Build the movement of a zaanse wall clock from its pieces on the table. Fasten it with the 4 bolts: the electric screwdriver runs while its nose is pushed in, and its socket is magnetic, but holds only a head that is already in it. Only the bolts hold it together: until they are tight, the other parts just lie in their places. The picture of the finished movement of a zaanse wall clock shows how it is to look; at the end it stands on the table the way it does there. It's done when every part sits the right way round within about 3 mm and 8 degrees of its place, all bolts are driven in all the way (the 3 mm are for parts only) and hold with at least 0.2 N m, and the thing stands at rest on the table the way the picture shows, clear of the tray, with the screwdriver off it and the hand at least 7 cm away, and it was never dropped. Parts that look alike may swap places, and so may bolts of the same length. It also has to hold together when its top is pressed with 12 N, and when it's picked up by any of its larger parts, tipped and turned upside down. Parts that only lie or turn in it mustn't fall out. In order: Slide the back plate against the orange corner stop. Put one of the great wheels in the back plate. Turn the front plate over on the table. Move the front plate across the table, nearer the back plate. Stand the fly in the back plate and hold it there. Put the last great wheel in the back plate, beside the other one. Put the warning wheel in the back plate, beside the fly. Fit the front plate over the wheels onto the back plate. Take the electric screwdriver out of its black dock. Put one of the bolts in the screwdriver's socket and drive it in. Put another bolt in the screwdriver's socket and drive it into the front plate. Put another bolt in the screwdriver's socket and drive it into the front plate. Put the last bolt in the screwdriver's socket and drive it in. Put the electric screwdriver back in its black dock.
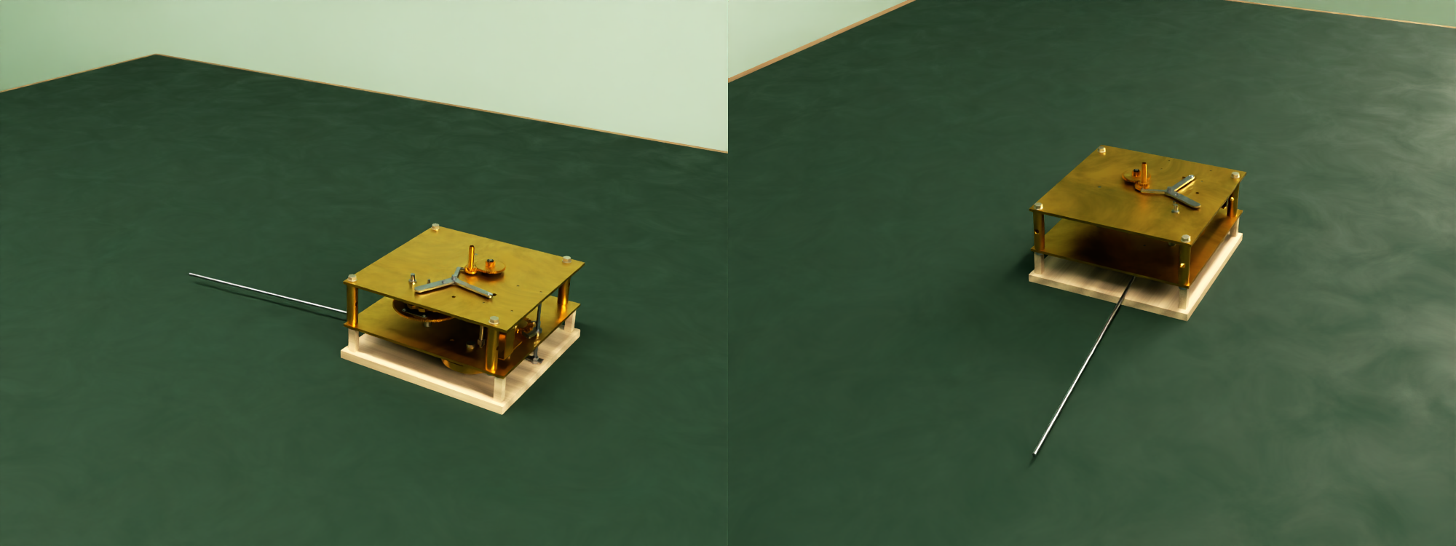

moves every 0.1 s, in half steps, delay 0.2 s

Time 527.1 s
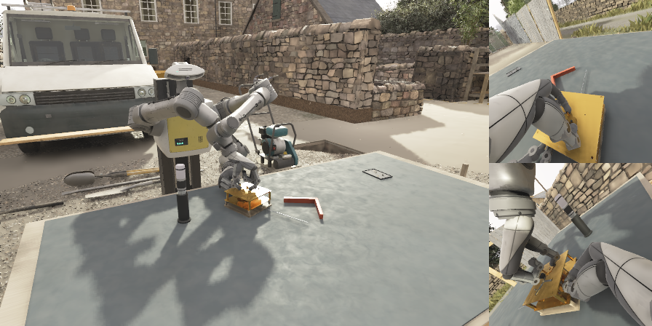C519 R494625529566526429426512434000t517542634i518554635m507549568r489547560e444544561 L503618514499596472400500505014t516470622i518428624m507452572r489455564e521538595

Rt505509497 L499498502t500496499
Rt505509497
Rt505509497
Rt505509497
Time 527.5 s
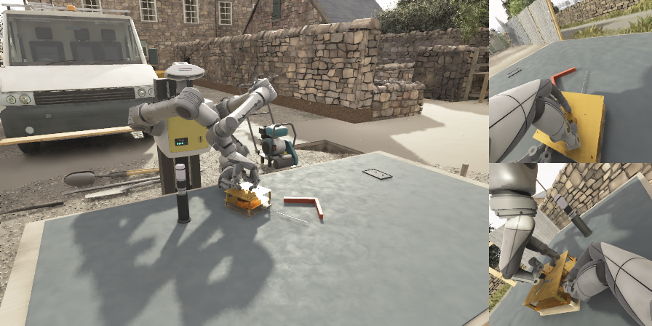C519 R494625529566526430426512434000t517542634i518554635m507549568r489547560e444544561 L503618514500596472400502505014t516470622i518428624m507452572r489455564e520537595

Rt505509497
Rt505509497
Rt505509497 Li501506497
Rt505509497
Rt505509497
Rt505509497
Rt505509497
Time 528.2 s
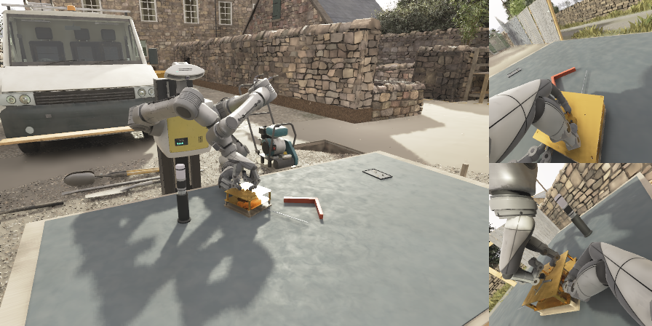C519 R494625529566526430426512434000t517542634i518554635m507549568r489547560e444544561 L503618514500596472400502505014t516470622i518428624m507452572r489455564e520537595

Rt505509497
Rt505509497
Rt505509497
Rt505509497
Rt505509497
Rt505509497 L497498501
Rt505509497
Rt505509497 L497498501i501506498
Rt505509497 L497498501
Rt505509497
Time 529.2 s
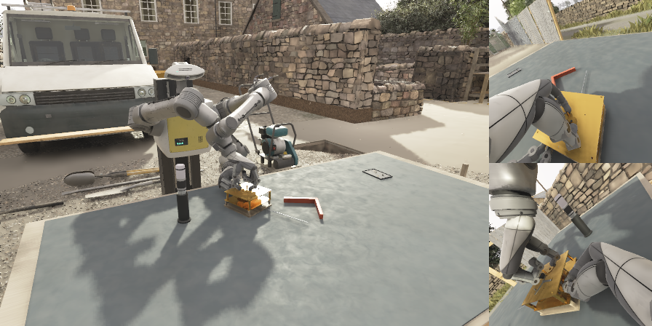C519 R494625529566526429426512434000t517542634i518554635m507549568r489547560e444544561 L503618514500596472400502505014t516471622i518429623m507452572r489455564e520537595

Rt505509497
Rt505509497
Rt505509497
Rt505509497
Rt505509497
Rt505509497
Rt505509497
Rt505509497
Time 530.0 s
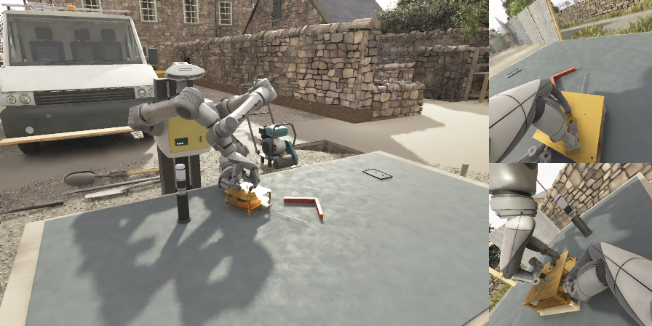C519 R494625529566526429426512434000t517542633i518554635m507549568r489547560e444544561 L503618514500596472400502505014t516470622i518428624m507452572r489455564e520537594

Rt505509497
Rt505509497
Rt505509497
Rt505509497
Rt505509497 L497500501
Rt505509497 L497502501
Rt505509497
Rt505509497
Rt505509497
Rt505509497
Rt505509497
Rt505509497 Le503514495
Rt505509497
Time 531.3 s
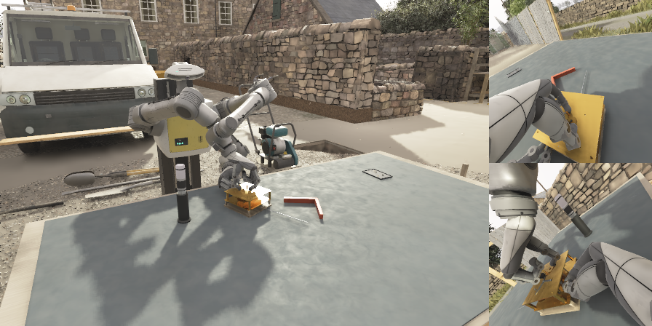C519 R494625529566526429426512434000t517542633i518554635m507549568r489547560e444544561 L503618514500596472400502505014t516470622i518428624m507452572r489455564e520537594

Rt505509497
Rt505509497 L499504502
Rt505509497
Rt505509497
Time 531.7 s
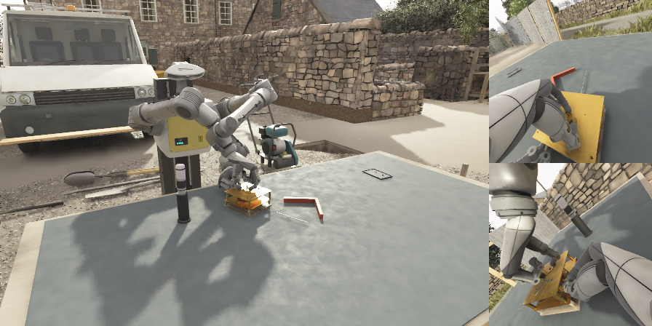C519 R494625529566526429426512434000t517542633i518554635m507549568r489547560e444544561 L503618514500596472400502505014t516470622i518428624m507452572r489455564e521538594

Rt505509497
Rt505509497
Rt505509497
Rt505509497
Rt505509497
Rt505509497
Rt505509497
Rt505509497
Rt505509497
Rt505509497
Rt505509497
Rt505509497
Rt505509497
Rt505509497
Rt505509497
Rt505509497
Rt505509497
Rt505509497
Rt505509497
Rt505509497
Rt505509497
Rt505509497
Rt505509497
Rt505509497
Rt505509497
Rt505509497
Rt505509497
Rt505509497
Rt505509497
Rt505509497 L497502501
Rt505509497
Rt505509497
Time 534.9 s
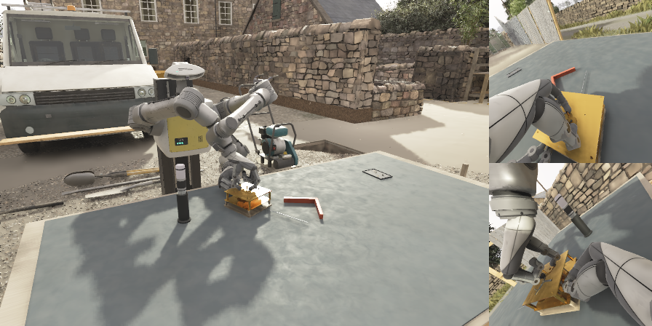C519 R494625529566526429426512434000t517542633i518554635m507549568r489547560e444544561 L503618514500596472400502505014t516470622i518428624m507452572r489455564e521538594

Rt505509497 L499502502
Rt505509497
Rt505509497
Rt505509497
Rt505509497
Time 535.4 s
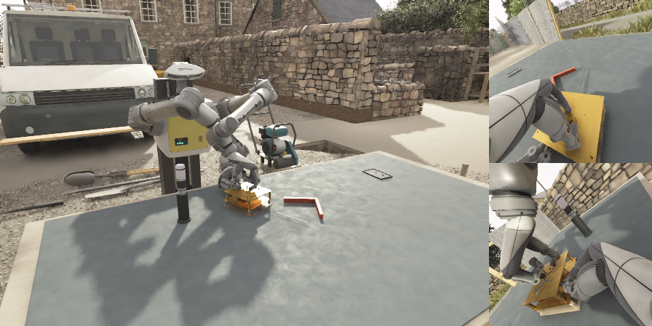C519 R494625529566526429426512434000t517542633i518554635m507549568r489547560e444544561 L503618514500596472400502505014t516470622i518428624m507452572r489455564e521538594

Rt505509497
Rt505509497
Rt505509497
Rt505509497
Rt505509497
Rt505509497
Rt505509497
Rt505509497
Rt505509497
Rt505509497
Rt505509497
Rt505509497
Rt505509497 L499502504
Rt505509497 L499500502
Rt505509497
Rt505509497 L498500499
Rt505509497
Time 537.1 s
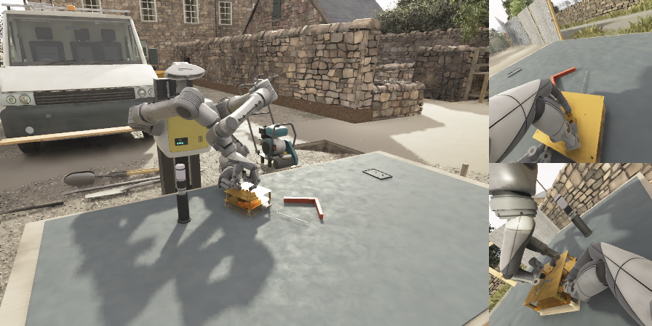C519 R494625529566526429426512434000t517542633i518554635m507549568r489547560e444544561 L503618514500596472400502505014t516471622i518428624m507452572r489455564e521538594

Rt505509497
Rt505509497
Rt505509497
Rt505509497
Rt505509497
Rt505509497
Rt505509497
Rt505509497
Rt505509497
Rt505509497
Rt505509497
Rt505509497
Rt505509497
Rt505509497
Rt505509497 L497500498
Rt505509497
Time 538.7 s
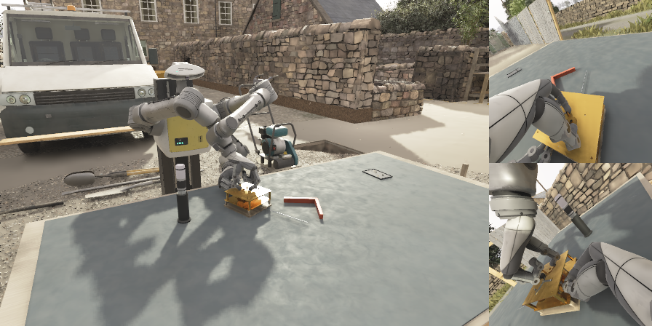C519 R494625529566526429426512434000t517542633i518554635m507549568r489547560e444544561 L503618514500596472400502505014t516471622i518429624m507452572r489455564e521538594

Rt505509497 L497500501
Rt505509497 L499500502
Rt505509497
Rt505509497
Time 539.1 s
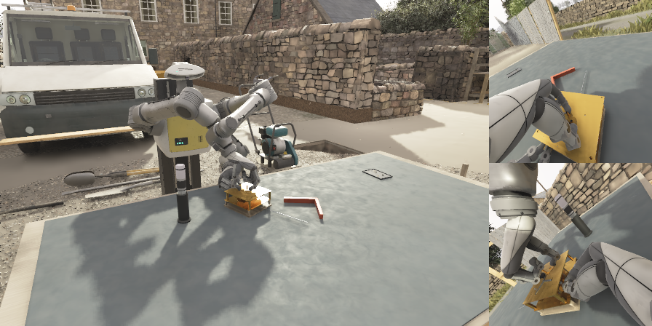C519 R494625529566526429426512434000t517542633i518554635m507549568r489547560e444544561 L503618514500596472400502505014t516471622i518429624m507452572r489455564e521538594

Rt505509497
Rt505509497
Rt505509497
Rt505509497
Rt505509497
Rt505509497
Rt505509497
Rt505509497
Rt505509497
Rt505509497
Rt505509497
Rt505509497
Rt505509497
Rt505509497 L499500502501498498500
Rt505509497 L501500503
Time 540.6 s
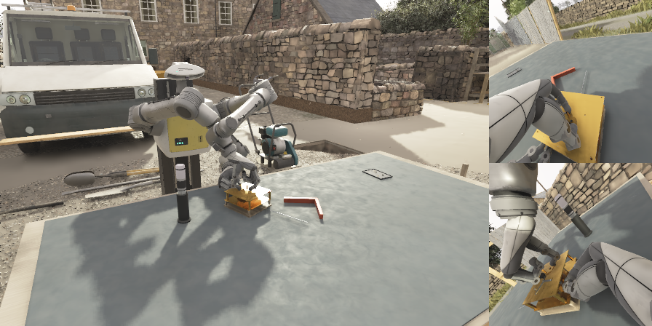C519 R494625529566526429426511434000t517542634i518554635m507549568r489547560e444544561 L503618514500596472400502505014t516471622i518429624m507452572r489455564e521538594

Rt505509497 L499500502500498500500
Rt505509497
Rt505509497 L497500501
Rt505509497
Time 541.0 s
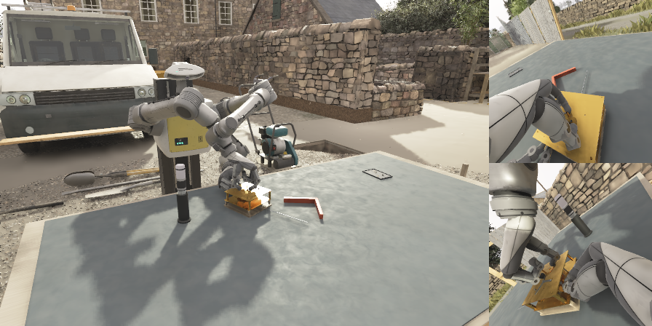C519 R494625529566526430426512434000t517542634i518554635m507549568r489547560e444544561 L503618514501596472400502504014t516471622i518429624m507452572r489455564e521539594

Rt505509497
Rt505509497
Rt505509497
Rt505509497
Rt505509497
Rt505509497
Rt505509497
Rt505509497
Rt505509497
Rt505509497
Rt505509497
Rt505509497
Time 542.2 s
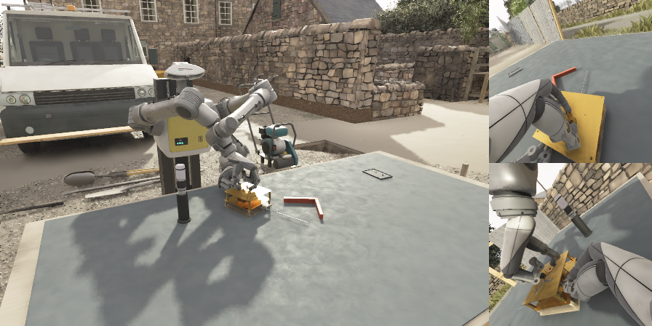C519 R494625529566526429426512434000t517542633i518554635m507549568r489547560e444544561 L503618514501596472400502504014t516471622i518429624m507452572r489455564e520539594

Rt505509497
Rt505509497
Rt505509497 L494500501
Rt505509497
Rt505509497 L496500502
Rt505509497 L498500503
Rt505509497 L499500502
Rt505509497
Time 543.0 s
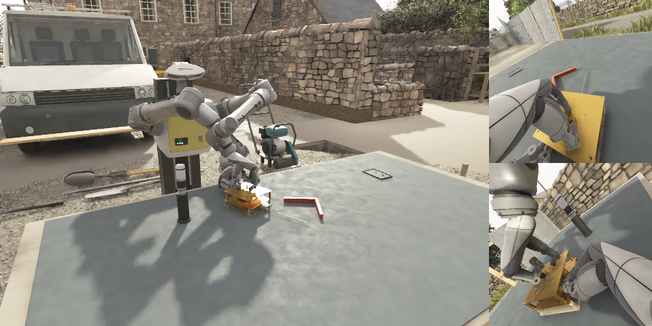C519 R494625529566526429426511434000t517542633i518554635m507549568r489547560e444544561 L503618514501596472400502504014t516470622i518428624m507452572r489455564e520539594

Rt505509497
Rt505509497
Rt505509497
Rt505509497
Rt505509497
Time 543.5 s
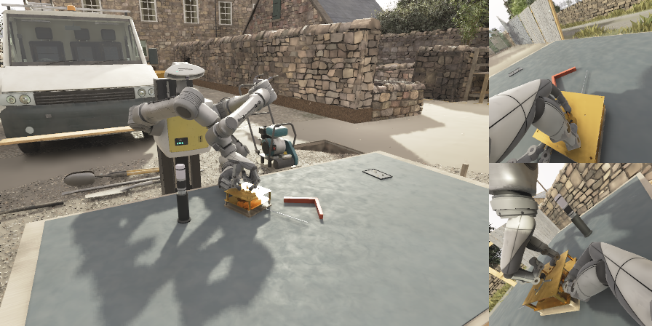C519 R494625529566526429426512434000t517542633i518554635m507549568r489547560e444544561 L503618514501596472400502504014t516470622i518428624m507452572r489455564e520539594

Rt505509497
Rt505509497
Rt505509497
Rt505509497
Rt505509497
Rt505509497
Rt505509497
Rt505509497
Rt505509497
Rt505509497 L500500500
Rt505509497 L500498500
Rt505509497
Rt505509497 L497498501
Rt505509497
Rt505509497
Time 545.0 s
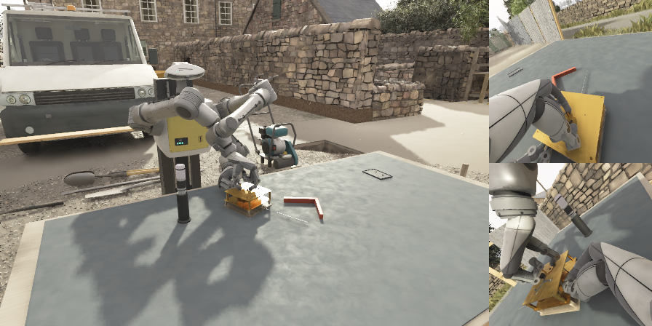C519 R494625529566526429426512434000t517542633i518554635m507549568r489547560e444544561 L503618514501596472400502504014t516471622i518429624m507452572r489455564e521539594

Rt505509497
Rt505509497
Rt505509497
Rt505509497
Rt505509497
Rt505509497
Rt505509497
Rt505509497
Rt505509497
Rt505509497
Rt505509497
Rt505509497
Rt505509497 L498498503
Rt505509497
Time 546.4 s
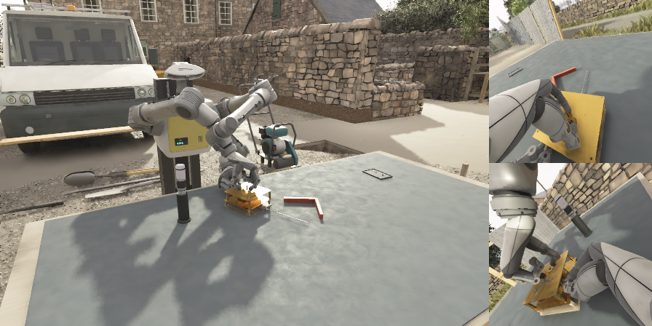C519 R494625529566526429426512434000t517542633i518554635m507549568r489547560e444544561 L503618514501596472400502504014t516471622i518429624m507452572r489455564e520539594

Rt505509497 L498498503
Rt505509497 L499498502
Rt505509497
Rt505509497
Rt505509497 L497498501
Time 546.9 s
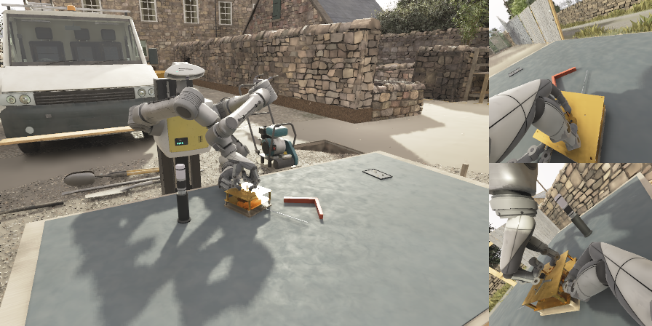C519 R494625529566526430426512434000t517542633i518554635m507549568r489547560e444544561 L503618514501596472400502504014t516471622i518429624m507452572r489455564e521538594

Rt505509497
Rt505509497
Rt505509497
Rt505509497
Rt505509497
Rt505509497
Rt505509497
Rt505509497
Rt505509497
Rt505509497
Rt505509497
Rt505509497
Rt505509497
Rt505509497 L499500502
Rt505509497 L499502502
Rt505509497
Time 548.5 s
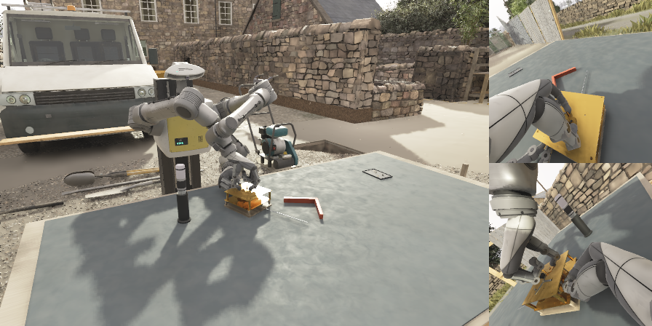C519 R494625529566526429426512434000t517542633i518554635m507549568r489547560e444544561 L503618514501596472400502504014t516471622i518429624m507452572r489455564e520538594

Rt505509497
Rt505509497
Rt505509497
Rt505509497
Rt505509497
Rt505509497
Rt505509497
Rt505509497
Rt505509497
Rt505509497
Rt505509497
Rt505509497
Rt505509497
Rt505509497
Rt505509497
Rt505509497
Rt505509497
Rt505509497
Rt505509497
Rt505509497
Rt505509497
Rt505509497
Rt505509497
Rt505509497
Rt505509497
Rt505509497
Rt505509497
Rt505509497
Rt505509497
Rt505509497
Rt505509497
Rt505509497
Rt505509497
Rt505509497
Rt505509497
Rt505509497
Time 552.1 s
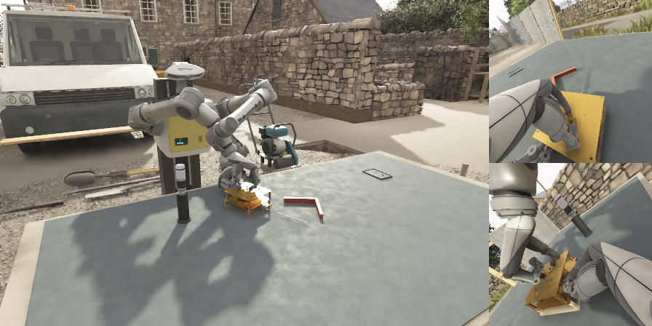C519 R494625529566526429426512434000t517542633i518554635m507549568r489547560e444544561 L503618514501596472400502504014t516471622i518428624m507452572r489455564e521539594

Rt505509497
Rt505509497
Rt505509497
Rt505509497
Rt505509497
Rt505509497
Rt505509497
Rt505509497
Rt505509497
Rt505509497
Rt505509497
Rt505509497
Rt505509497
Rt505509497
Rt505509497
Rt505509497
Rt505509497
Rt505509497
Rt505509497
Rt505509497
Rt505509497
Rt505509497
Rt505509497 L498500503
Rt505509497 L499500502
Rt505509497 L498502499
Rt505509497
Rt505509497
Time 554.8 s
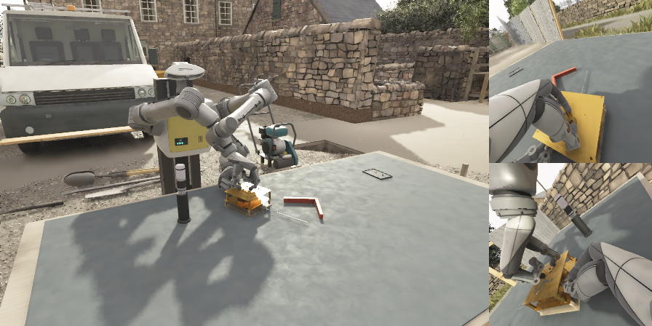C519 R494625529566526430426512434000t517542633i518554635m507549568r489547560e444544561 L503618514501596472400502504014t516471622i518429624m507452572r489455564e521539594

Rt505509497
Rt505509497
Rt505509497
Rt505509497
Rt505509497
Rt505509497
Rt505509497
Rt505509497
Rt505509497
Rt505509497
Rt505509497
Rt505509497
Rt505509497
Rt505509497
Rt505509497
Rt505509497 L497500498499500497500
Rt505509497
Rt505509497 L499502502
Rt505509497
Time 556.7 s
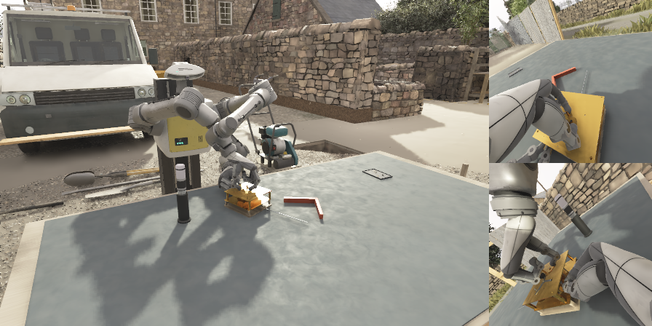C519 R494625529566526429426511434000t517542633i518554635m507549568r489547560e444544561 L503618514501596472400502504014t516471622i518428624m507452572r489455564e520539594

Rt505509497
Rt505509497
Rt505509497
Rt505509497
Rt505509497
Rt505509497
Rt505509497
Rt505509497
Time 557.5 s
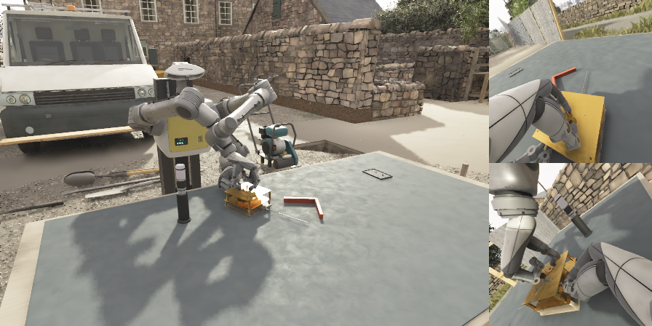C519 R494625529566526430426511434000t517542633i518554635m507549568r489547560e444544561 L503618514502596472400503504014t516471622i518428624m507452572r489455564e520539594

Rt505509497
Rt505509497
Rt505509497
Rt505509497
Rt505509497
Rt505509497
Rt505509497 L500500500
Rt505509497 L502500501
Rt505509497
Rt505509497 L497500501
Rt505509497
Rt505509497
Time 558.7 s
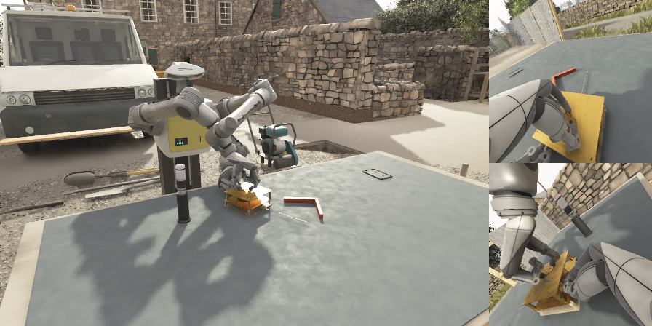C519 R494625529566526430426512434000t517542633i518554635m507549568r489547560e444544561 L503618514501596472400503504014t516471622i518429624m507452572r489455564e520539594

Rt505509497
Rt505509497
Rt505509497
Rt505509497
Rt505509497
Rt505509497
Rt505509497
Rt505509497
Rt505509497
Rt505509497
Rt505509497
Rt505509497
Rt505509497
Rt505509497
Rt505509497 L497500501
Rt505509497 L497498501500498500500
Rt505509497
Rt505509497 L499498502
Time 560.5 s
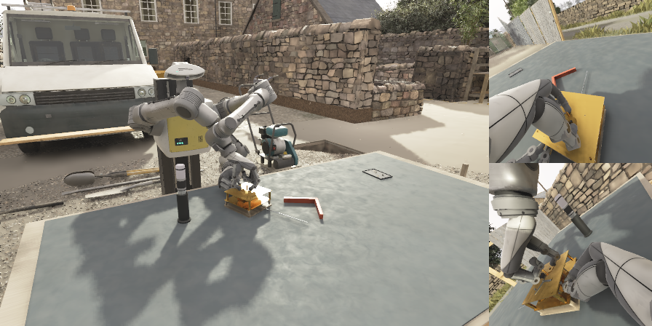C519 R494625529566526429426511434000t517542633i518554635m507549568r489547560e444544561 L503618514502596472400503504014t516471622i518429624m507452572r489455564e520539594

Rt505509497
Rt505509497
Rt505509497
Rt505509497
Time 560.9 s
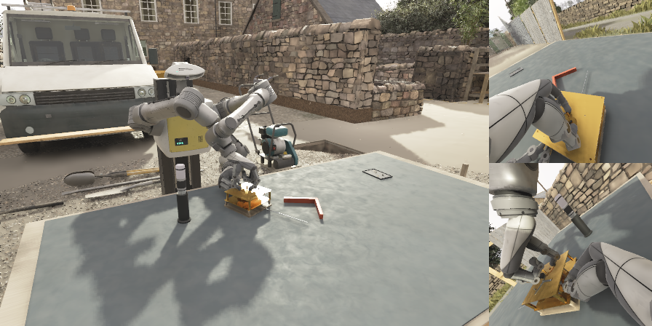C519 R494625529566526430426512434000t517542633i518554635m507549568r489547560e444544561 L503618514502596472400502503014t516471622i518429624m507452572r489455564e520539594

Rt505509497
Rt505509497
Rt505509497
Rt505509497
Rt505509497
Rt505509497
Rt505509497
Rt505509497
Rt505509497
Rt505509497
Rt505509497
Rt505509497 L500498500
Rt505509497 L501498498499500502500
Rt505509497
Rt505509497 L499500502500500500500
Rt505509497
Rt505509497
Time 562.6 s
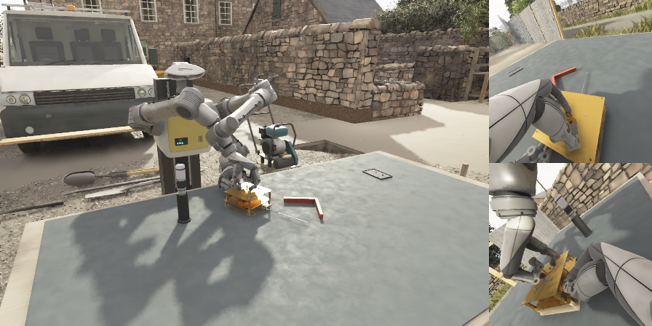C519 R494625529566526429426511434000t517542633i518554635m507549568r489547560e444544561 L503618514501596471400501503015t516471622i518429624m507452572r489455564e521539594

Rt505509497
Rt505509497
Rt505509497
Rt505509497
Rt505509497
Rt505509497
Rt505509497
Rt505509497
Rt505509497
Rt505509497
Rt505509497
Rt505509497
Rt505509497
Rt505509497
Rt505509497 L499498502500500500500
Rt505509497 L498498503501500503500
Rt505509497 L499498502
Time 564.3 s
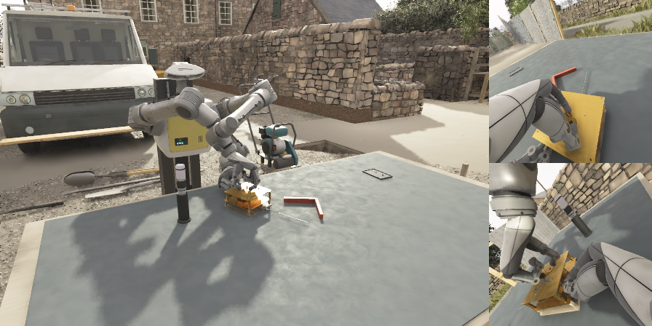C519 R494625529566526430426512434000t517542633i518554635m507549568r489547560e444544561 L503618514501596472400502503015t516471622i518429624m507452572r489455564e521539594

Rt505509497 L500498500
Rt505509497 L498498499
Rt505509497
Rt505509497
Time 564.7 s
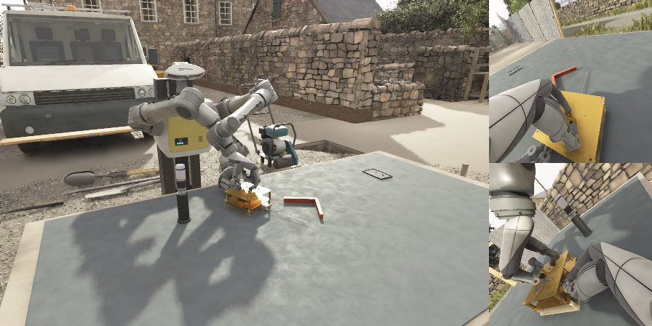C519 R494625529566526430426511434000t517542633i518554635m507549568r489547560e444544561 L503618514499596472400500503015t516471622i518429624m507452572r489455564e521539594

Rt505509497
Rt505509497
Rt505509497
Rt505509497 Lt502494499
Rt505509497
Rt505509497
Rt505509497
Rt505509497
Rt505509497
Rt505509497
Rt505509497
Rt505509497
Rt505509497
Rt505509497 L499502502
Rt505509497
Rt505509497
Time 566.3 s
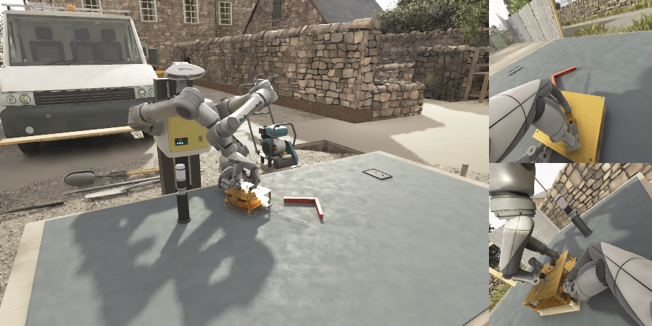C519 R494625529566526429426512434000t517542633i518554635m507549568r489547560e444544561 L503618514499596472400500503014t516471622i518429624m507452572r489455564e521539594

Rt505509497 Lt502495499
Rt505509497 Lt502495499
Rt505509497
Rt505509497 Lt502494500e503516495
Rt505509497 Lt502494500
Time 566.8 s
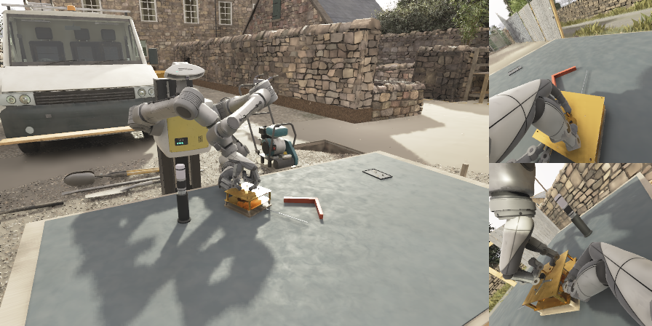C519 R494625529566526429426512434000t517542633i518554635m507549568r489547560e444544561 L503618514499596472400500503015t516471622i518429624m507452572r489455564e521539594

Rt505509497 Lt502495500
Rt505509497 Lt502495499
Rt505509497 L498504499t502495499
Rt505509497 Lt502495499
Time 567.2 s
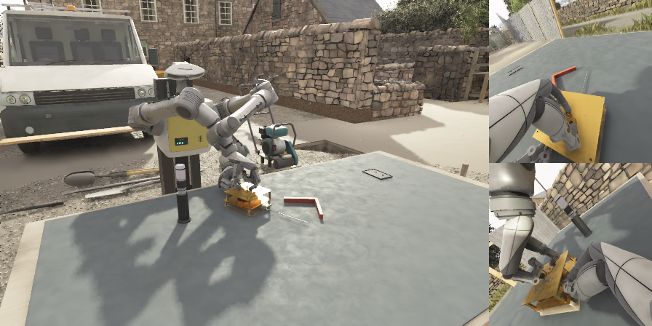C519 R494625529566526429426512434000t517542633i518554635m507549568r489547560e444544561 L503618514499596472400500503014t516471623i518429624m507452572r489455564e522540594

Rt505509497 Lt502494499
Rt505509497 Lt502494499
Rt505509497 Lt502494499
Rt505509497 Lt502494500
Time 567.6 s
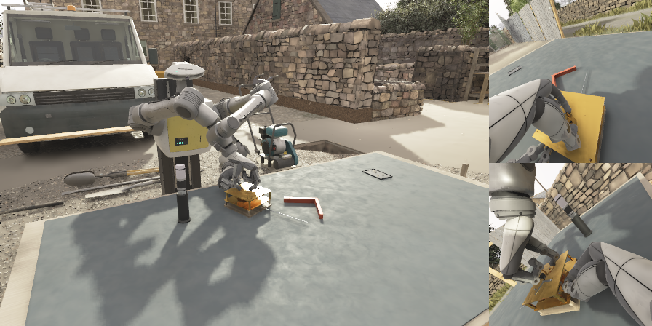C519 R494625529566525429426511434000t517542633i518554635m507549568r489547560e444544561 L503618514499596472400500503015t516471622i518429623m507452572r489455564e522540594

Rt505509497 Lt502495500
Rt505509497 Lt502495500
Rt505509497 Lt502495500
Rt505509497 Lt502495500
Rt505509497 Lt502495500
Rt505509497 Lt502495500
Rt505509497 Lt502495500
Rt505509497 Lt502495499
Rt505509497 Lt502495499
Rt505509497 Lt502495500
Rt505509497 Lt502494500
Rt505509497 Lt502494500
